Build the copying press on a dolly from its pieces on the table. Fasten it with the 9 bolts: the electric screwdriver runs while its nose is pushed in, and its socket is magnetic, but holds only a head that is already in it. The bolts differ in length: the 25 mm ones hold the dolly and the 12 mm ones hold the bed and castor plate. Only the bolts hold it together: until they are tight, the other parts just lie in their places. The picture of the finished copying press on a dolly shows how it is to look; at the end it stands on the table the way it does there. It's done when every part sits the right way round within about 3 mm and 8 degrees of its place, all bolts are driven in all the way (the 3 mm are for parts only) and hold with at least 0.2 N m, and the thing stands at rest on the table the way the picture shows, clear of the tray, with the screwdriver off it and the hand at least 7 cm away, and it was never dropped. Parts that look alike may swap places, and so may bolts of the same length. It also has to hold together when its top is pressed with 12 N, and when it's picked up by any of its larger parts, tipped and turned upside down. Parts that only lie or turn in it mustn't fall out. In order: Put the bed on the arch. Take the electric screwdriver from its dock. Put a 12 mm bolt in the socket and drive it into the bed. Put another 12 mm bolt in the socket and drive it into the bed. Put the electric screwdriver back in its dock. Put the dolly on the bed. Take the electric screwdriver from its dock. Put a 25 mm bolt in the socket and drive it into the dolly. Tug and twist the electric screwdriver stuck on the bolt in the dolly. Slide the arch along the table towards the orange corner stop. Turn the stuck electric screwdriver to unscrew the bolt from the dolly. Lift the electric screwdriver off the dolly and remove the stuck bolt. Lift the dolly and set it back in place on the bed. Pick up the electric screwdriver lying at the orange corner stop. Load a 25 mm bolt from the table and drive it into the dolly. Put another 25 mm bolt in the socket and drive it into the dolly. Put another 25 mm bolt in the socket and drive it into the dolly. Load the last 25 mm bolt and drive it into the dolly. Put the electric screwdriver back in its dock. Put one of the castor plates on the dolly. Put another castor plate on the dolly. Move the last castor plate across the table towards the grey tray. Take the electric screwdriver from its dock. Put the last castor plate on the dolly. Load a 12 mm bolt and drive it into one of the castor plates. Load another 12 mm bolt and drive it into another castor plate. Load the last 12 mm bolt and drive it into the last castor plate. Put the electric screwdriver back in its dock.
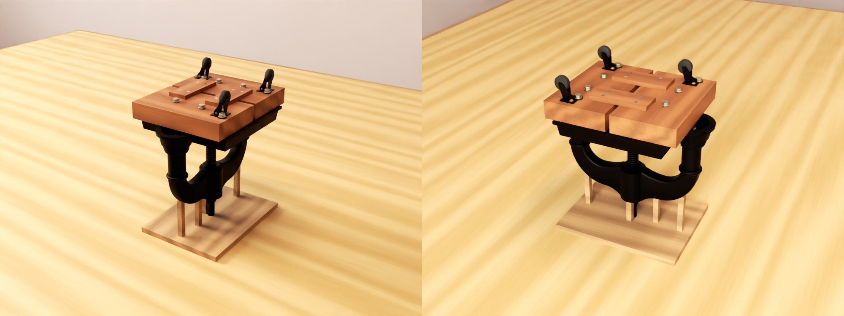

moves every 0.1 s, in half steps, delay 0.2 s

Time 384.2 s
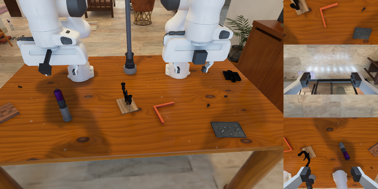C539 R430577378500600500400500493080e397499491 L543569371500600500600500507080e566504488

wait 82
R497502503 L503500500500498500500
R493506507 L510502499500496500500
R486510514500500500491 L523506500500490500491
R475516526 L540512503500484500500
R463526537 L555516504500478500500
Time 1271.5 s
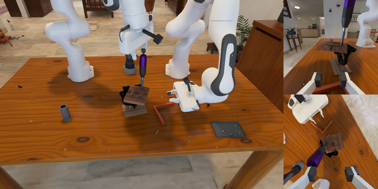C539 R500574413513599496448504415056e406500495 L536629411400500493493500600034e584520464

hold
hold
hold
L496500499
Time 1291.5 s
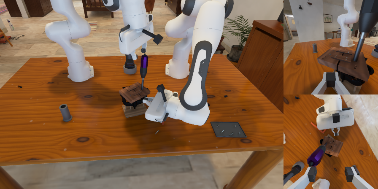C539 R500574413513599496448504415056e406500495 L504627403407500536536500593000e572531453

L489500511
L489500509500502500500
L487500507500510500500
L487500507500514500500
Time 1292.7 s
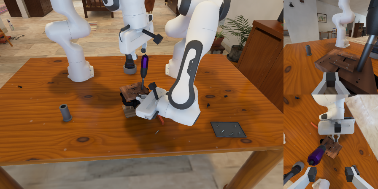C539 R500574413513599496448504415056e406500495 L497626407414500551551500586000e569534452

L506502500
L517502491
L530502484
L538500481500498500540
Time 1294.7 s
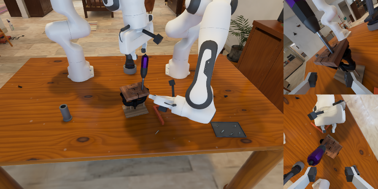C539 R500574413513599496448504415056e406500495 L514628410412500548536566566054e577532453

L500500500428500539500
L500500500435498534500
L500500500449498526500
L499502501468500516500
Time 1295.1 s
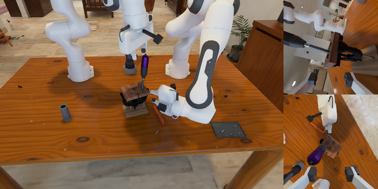C539 R500574413513599496448504415056e406500495 L515628410412500548511597520054e580532453

L496504501487500507500
L492508506499500501500
L482510510
L473508516
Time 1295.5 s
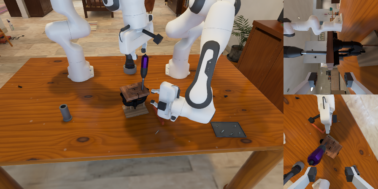C539 R500574413513599496448504415056e406500495 L514628410412500547500600499054e581532453

L469504517
L470500516
L473500516
L480500511
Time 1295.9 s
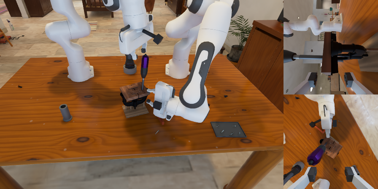C539 R500574413513599496448504415056e406500495 L508630414412500547500600500054e579532453

L486500509
hold
L496500501
L500500500500500500460
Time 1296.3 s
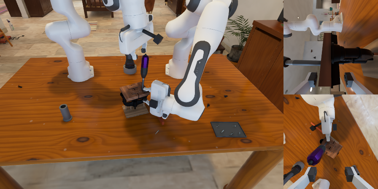C539 R500574413513599496448504415056e406500495 L504630416412500547500600500054e577531453

L500500500500500500460
L500500500500500500460
L500500500500500500460
L500502500500500500466
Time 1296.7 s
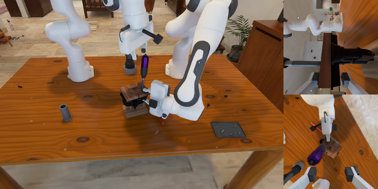C539 R500574413513599496448504415056e406500495 L504630416412500547500600500036e577531453

hold
hold
hold
hold
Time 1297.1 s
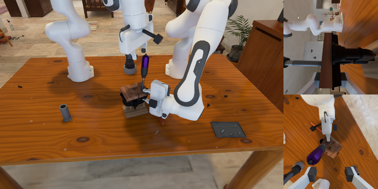C539 R500574413513599496448504415056e406500495 L504629416412500547500600500034e577531453

hold
hold
hold
hold
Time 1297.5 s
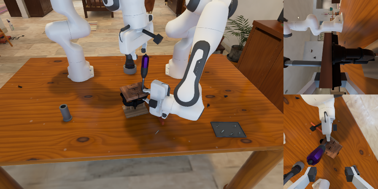C539 R500574413513599496448504415056e406500495 L504629416412500547500600500034e577531454

hold
hold
hold
hold
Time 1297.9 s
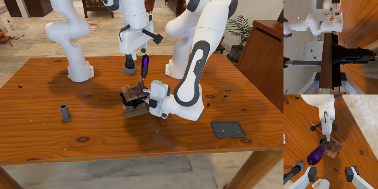C539 R500574413513599496448504415056e406500495 L504629416412500547500600500034e577531453

hold
hold
hold
hold
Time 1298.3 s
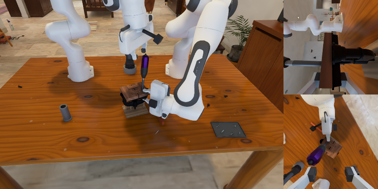C539 R500574413513599496448504415056e406500495 L504629416412500547500600500034e577531453

hold
hold
hold
hold
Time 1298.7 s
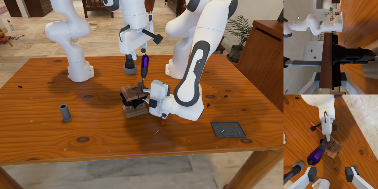C539 R500574413513599496448504415056e406500495 L504629416412500547500600500034e577531453

hold
hold
hold
hold
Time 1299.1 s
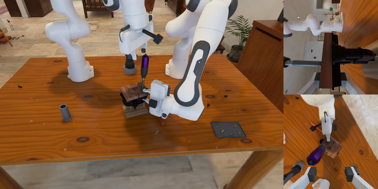C539 R500574413513599496448504415056e406500495 L504629416412500547500600500034e577531453

hold
hold
hold
hold
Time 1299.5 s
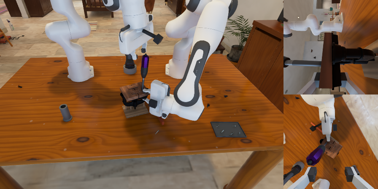C539 R500574413513599496448504415056e406500495 L504629416412500547500600500034e577531453

hold
hold
hold
hold
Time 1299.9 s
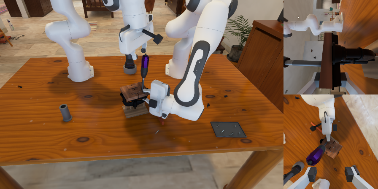C539 R500574413513599496448504415056e406500495 L504629416412500548500600500034e577531453

hold
hold
hold
hold
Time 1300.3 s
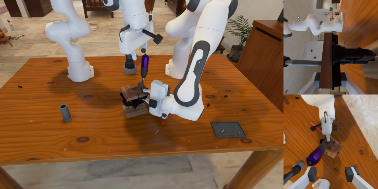C539 R500574413513599496448504415056e406500495 L504629416412500548500600500034e577531453

hold
hold
hold
hold
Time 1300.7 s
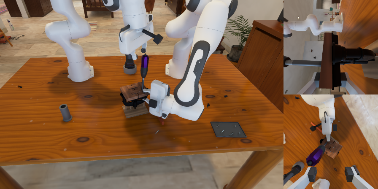C539 R500574413513599496448504415056e406500495 L504629416412500548500600500034e577531453

hold
hold
hold
hold
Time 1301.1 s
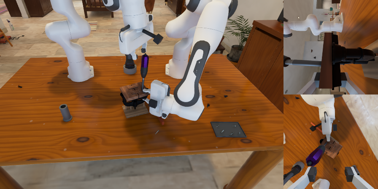C539 R500574413513599496448504415056e406500495 L504629416412500548500600500034e577531453

hold
hold
hold
hold
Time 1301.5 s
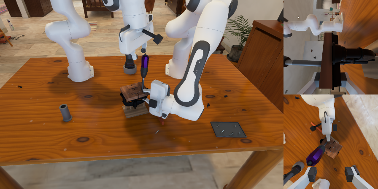C539 R500574413513599496448504415056e406500495 L504629416412500548500600500034e577531453

hold
hold
hold
hold
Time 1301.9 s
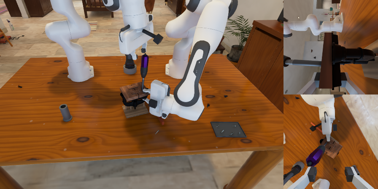C539 R500574413513599496448504415056e406500495 L504629416412500548500600500034e577531453

hold
hold
hold
hold
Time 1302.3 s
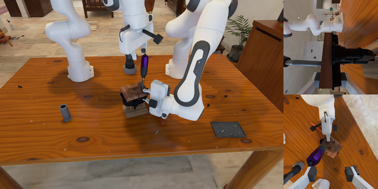C539 R500574413513599496448504415056e406500495 L504629416412500548500600500034e577531453

hold
hold
hold
hold
